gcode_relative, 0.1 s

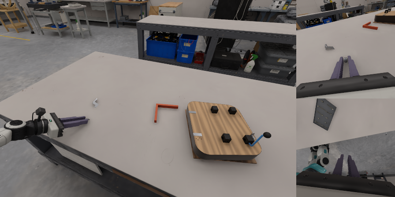R 111 -659 213, -36 34 -87, -68 -73 0, 18. L 596 360 17, 63 -59 -51, -68 -73 0, 19. Base. Camera 154 3 562, 76 2 -66, 3 -100 0

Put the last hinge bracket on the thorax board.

G4 P0
